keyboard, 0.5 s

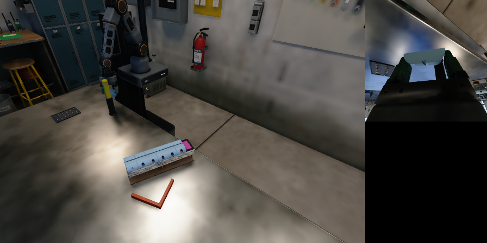R -476 625 1108, 0 97 -22, 100 0 2, 74. Base. Camera 1476, 1 62 79, 100 -2 0

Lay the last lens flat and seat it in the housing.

> d74 r33 s13 i10 e16 l1 x14
